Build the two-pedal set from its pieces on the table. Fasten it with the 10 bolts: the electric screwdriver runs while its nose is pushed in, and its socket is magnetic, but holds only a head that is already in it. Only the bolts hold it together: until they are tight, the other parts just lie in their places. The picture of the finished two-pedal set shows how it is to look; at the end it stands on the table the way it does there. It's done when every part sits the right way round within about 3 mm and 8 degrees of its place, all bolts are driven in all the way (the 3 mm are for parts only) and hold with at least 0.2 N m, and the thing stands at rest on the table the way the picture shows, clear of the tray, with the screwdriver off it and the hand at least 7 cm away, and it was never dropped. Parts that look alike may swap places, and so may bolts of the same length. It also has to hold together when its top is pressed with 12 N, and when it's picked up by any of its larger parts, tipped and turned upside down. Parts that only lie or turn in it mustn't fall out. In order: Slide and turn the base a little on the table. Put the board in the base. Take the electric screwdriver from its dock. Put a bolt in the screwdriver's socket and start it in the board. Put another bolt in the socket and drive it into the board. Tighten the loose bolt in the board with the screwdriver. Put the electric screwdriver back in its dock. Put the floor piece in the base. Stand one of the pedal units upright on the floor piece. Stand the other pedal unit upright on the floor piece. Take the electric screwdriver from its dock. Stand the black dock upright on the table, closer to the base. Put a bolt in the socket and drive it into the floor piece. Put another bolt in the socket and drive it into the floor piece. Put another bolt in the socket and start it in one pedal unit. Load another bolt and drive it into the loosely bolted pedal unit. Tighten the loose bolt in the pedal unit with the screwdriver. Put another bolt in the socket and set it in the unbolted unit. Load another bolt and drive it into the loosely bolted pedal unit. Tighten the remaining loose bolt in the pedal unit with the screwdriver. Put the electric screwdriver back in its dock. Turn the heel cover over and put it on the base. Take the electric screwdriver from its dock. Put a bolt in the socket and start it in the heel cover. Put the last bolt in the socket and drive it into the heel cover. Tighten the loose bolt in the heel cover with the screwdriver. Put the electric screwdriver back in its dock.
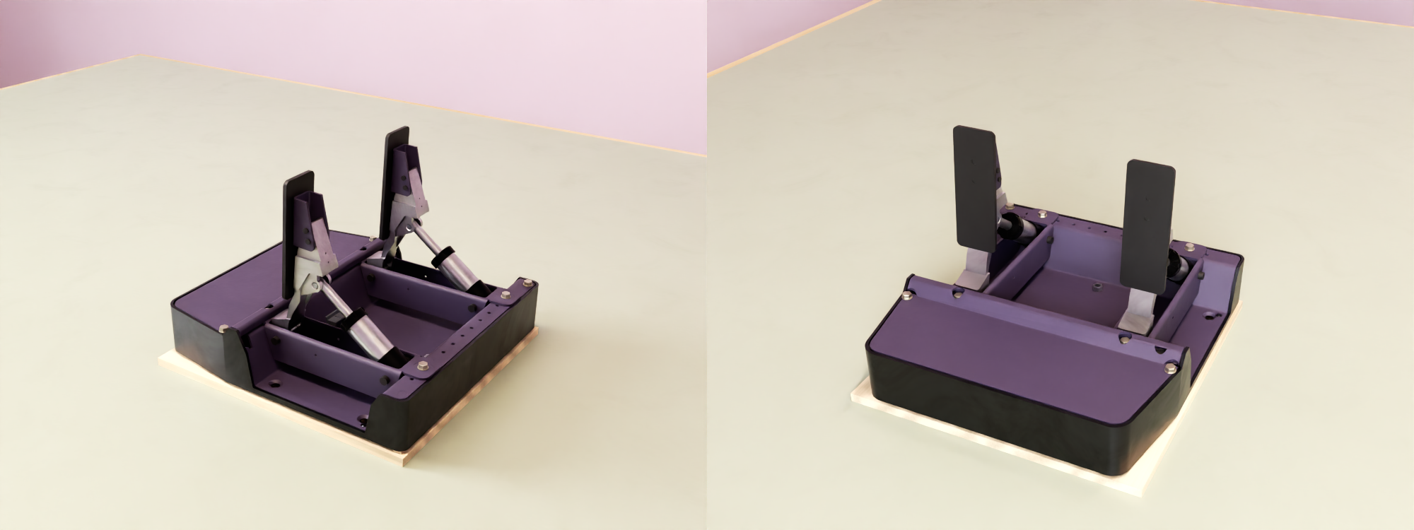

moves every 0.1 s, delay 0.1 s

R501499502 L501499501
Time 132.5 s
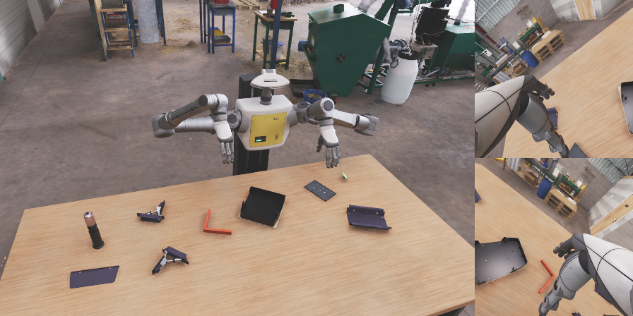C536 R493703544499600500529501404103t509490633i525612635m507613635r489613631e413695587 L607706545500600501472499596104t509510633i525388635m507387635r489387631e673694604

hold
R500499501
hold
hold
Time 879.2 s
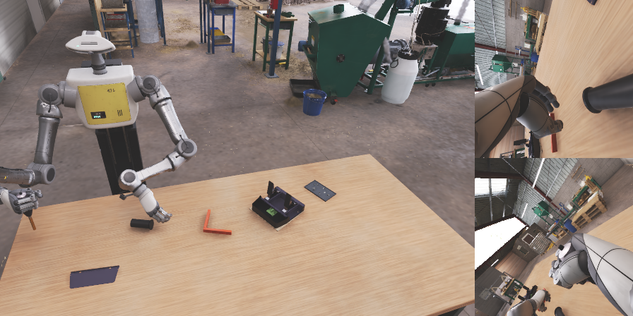C536 R323704468590506543543500410000t522561616i521538577m506537576r490533570e268743548 L424762500557578527458500591030t515472634i525426635m506426636r489426631e439725580

L494490502499504505500t498511500i500489500m500489500r500489500
L490491502498505508500t498510500i500489500m500490500r500490500
L486495502498507511500t499508500i500491500m500492500r500492500
Ri501509485 L483500502498509513500i500495500
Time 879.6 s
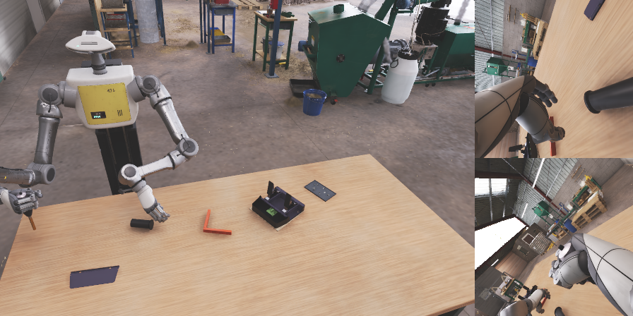C536 R323704468590506543543500410000t522561616i521538577m506537576r490533570e268743548 L420759500550584521465498594059t512487634i525411635m506411636r489411631e441726582

L481503502497510515500
Rm501509487 L480503501496511516500
L480504501497511516500
L480503501497510516500e507504512
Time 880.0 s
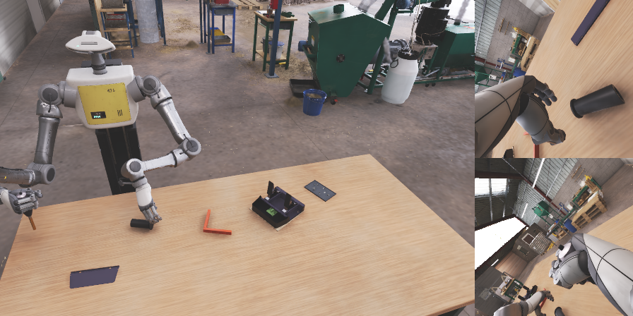C536 R323704468590506543543500410000t522561616i521538577m506537576r490533570e268743548 L412760500535593512479495598063t512488634i525409635m506409636r489409631e443728586

L481503501497510516500
L480503501497510516500
L480504502497510516500
Rm500509486 L481504501497510516500
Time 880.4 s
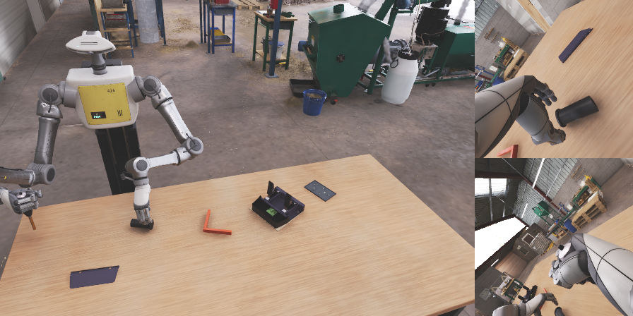C536 R323704468590506543543500410000t522561616i521538577m506537576r490533570e268743548 L402762500515599506495495600063t512488634i525409635m506409636r489409631e446730592

L483504501497509516500
L484505501497509515500
L486507502498507513500
L490508501498505510500
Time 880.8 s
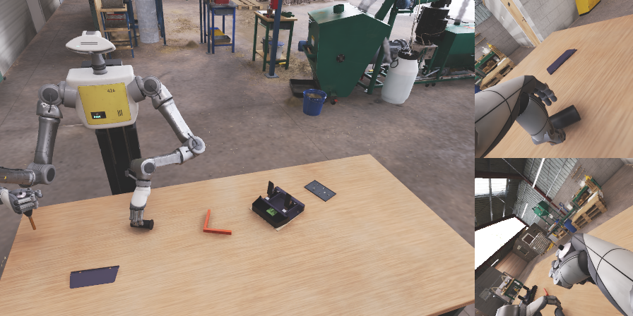C536 R323704468590506543543500410000t522561616i521538577m506537576r490533570e268743547 L394765500494600503509498600063t512489634i525409635m506409636r489409631e447733597

Rm499510487 L494508501499503506500
Ri500509485 L498507501
L500505501
hold
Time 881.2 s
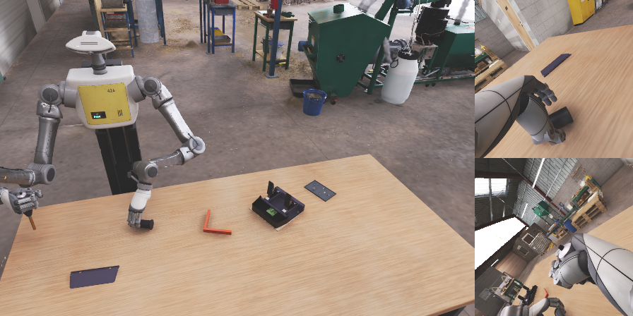C536 R323704468590506543543500410000t522561616i521538577m506537576r490533570e268743548 L392768500487599502513499599063t512489634i525409635m506409636r489409631e447734600

hold
hold
hold
Rr499511487
L500499501
Rm500509487
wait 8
Rr500511486
Rm501509487
hold
hold
hold
hold
hold
L500500501
Rm500509487 L499502501
L499506501499501501500
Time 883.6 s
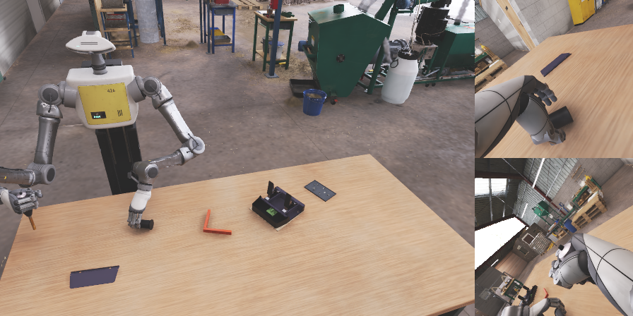C536 R323704468590506543543500410000t522561616i521538577m506537576r490533570e268743548 L392769500487599502513499599063t512489634i525409635m506409636r489409631e446735600

L499509501
Ri501509485 L500510501
L500510501
L500510501
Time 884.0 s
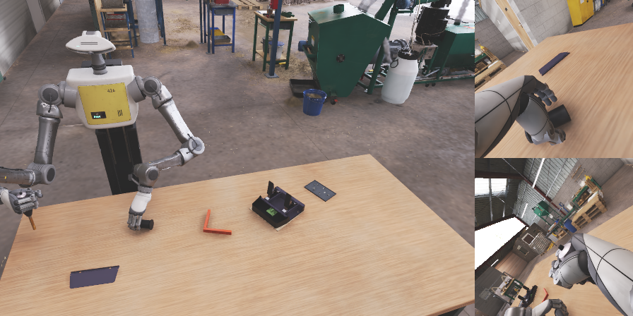C536 R323704468590506543543500410000t522561616i521538577m506537576r490533570e268743548 L391772500486599502514500599063t512489634i525409635m506409636r489409631e446736601

L499510501500501500500
L499508502
Rm499509487 L500505502
L500502501
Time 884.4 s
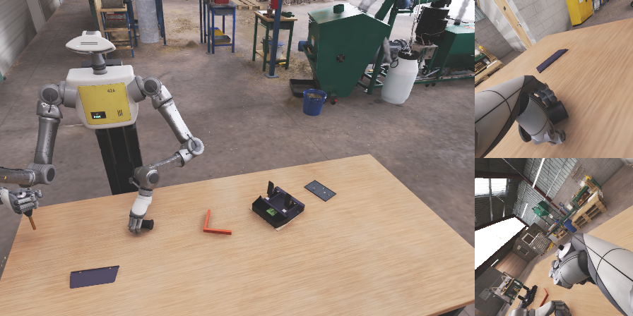C536 R323704468590506543543500410000t522561616i521538577m506537576r490533570e268743548 L391777500486599502514500599063t512489634i525409635m506409636r489409631e444737602

hold
hold
Lm500499500
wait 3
Rm500509487 Lt500497500i500503500m500502500r500503500
Lt501495500i500505500m500505500r500505500
Li500505500r500505500
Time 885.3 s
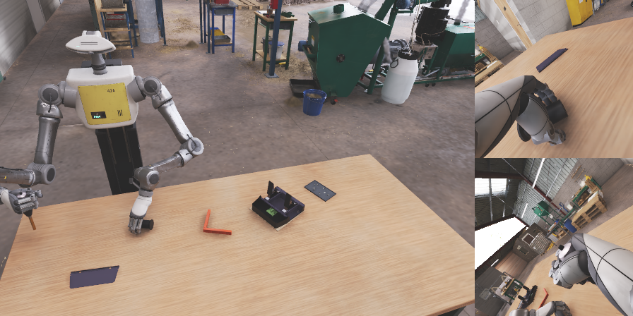C536 R323704468590506543543500410000t522561616i521538577m506537576r490533570e268743548 L391777500486599502514500599062t512488634i525410635m506410635r489410631e444737602

Lt500501500i500501500m500501500
Lt500494500i500503500m500501500
Ri500509485 Lt501486498i500507499m500504499
Lt501479496i499511498m500506499
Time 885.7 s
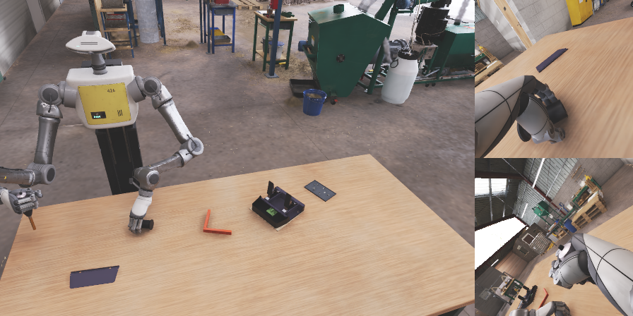C536 R323704468590506543543500410000t522561616i521538577m506537576r490533570e268743548 L391777500486599502514500599055t513485634i525414635m506413635r489414631e444737602

Lt499504500i500498500m500502500
Lt499506501i500499501m500500501r500503500
Li501499501m500503501r500505500
Lt500495500i500503500m500500501
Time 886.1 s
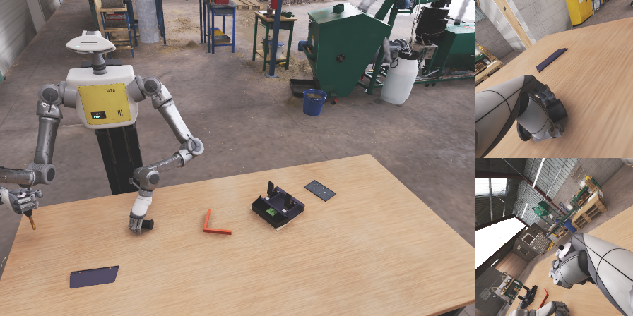C536 R323704468590506543543500410000t522561616i521538577m506537576r490533570e268743548 L391777500486599502514500599045t514479634i524418635m506417635r489415631e444737602

Lt501485498i500507499m500502500
Lt502478495i499511498m500505499
Lt499504500i500498500m500503500
Lt499505501i500498501r500503500
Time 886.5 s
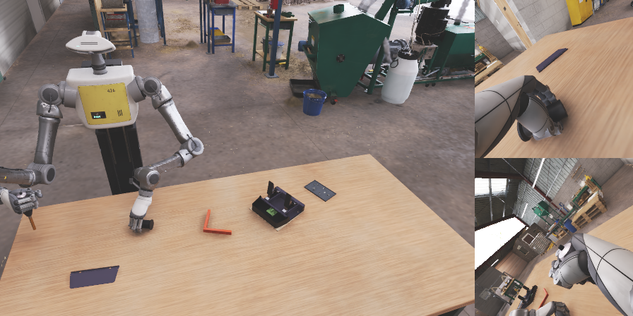C536 R323704468590506543543500410000t522561616i521538577m506537576r490533570e268743548 L391777500486599502514500599035t515472633i525424635m506419635r489419631e444737602

Rm501509487 Lm500503501r500505500
Lt500492499i500504500m500501500r500506500
Lt502477494i499512497m500505498
L500499501t504466488i499519494m500509497r500503500
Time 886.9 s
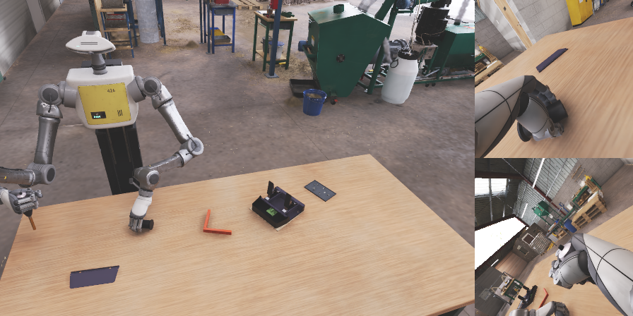C536 R323704468590506543543500410000t522561616i521538577m506537576r490533570e268743548 L391777500486599502514500599036t514475634i525423635m506422635r489424631e444737602

Lt503468489i499518495
Lt503468489i498518495r500506498
Rm500509487 Lt503468489i498518495
Lt503468488
L501487500t503471489i499517495r500504499
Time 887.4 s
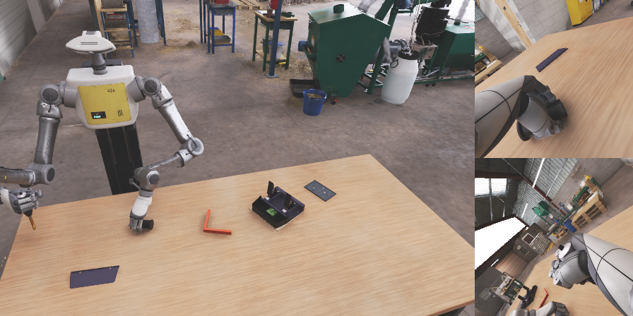C536 R324704468590506543543500410000t522561616i521538577m506537576r490533570e268743548 L391778500486599502514500599029t515471634i525426635m507426634r489426631e444737602

Lt502475491i499514496m500504499
Lt502475492m500505499r500504499
L500486501t503469489i498518495m500507498r500505499
L500483500t503468488
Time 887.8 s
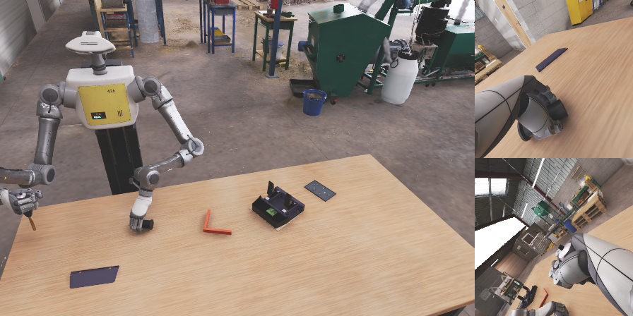C536 R324704467590506543543500410000t522561616i521538577m506537576r490533570e268743548 L392776500486599503514499599030t515471634i525425635m507425635r489425632e445737602

L501484500499500502500t503468487i498519494
L501486500499500504500t503468487m499508497
Rm499509487 L502486501500500506500t503468487
Rr499511487 L503486501501500508500t503468487
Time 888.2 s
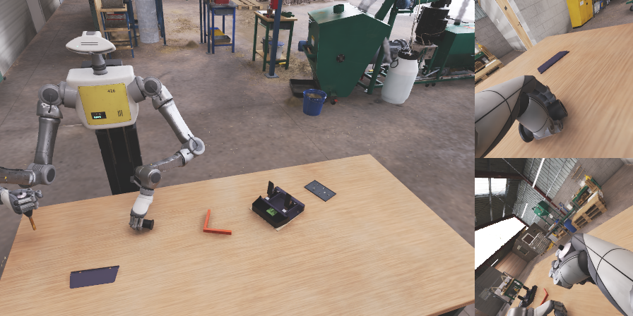C536 R324704467590506543543500410000t522561616i521538577m506537576r490533570e268743548 L392774500481598503514500599030t515471634i524425635m506425635r489425632e446736603

L504486501501500510500t503468487
L505486501501500511500t503468487
L505486501501500511500t503468487
Rr500511487 L506486501501500511500t503468487
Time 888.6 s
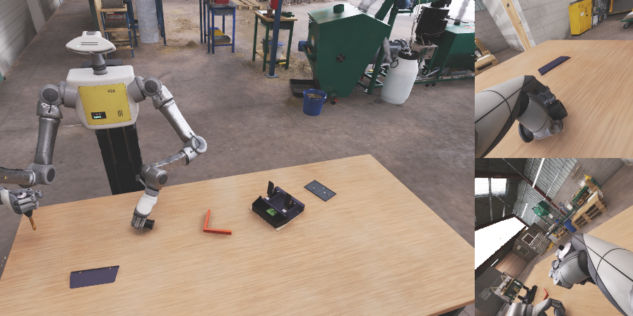C536 R324704467590506543543500410000t522561616i521538577m506537576r490533570e268743548 L393772500467594505514500599030t515471634i524425635m506425635r489425632e448735604

Ri501509485 L506486501501500512500t503468487
L507487500501500513500t503468487
Rm500509486 L507487500501500514500t503468487
L508487500501500514500t503468487
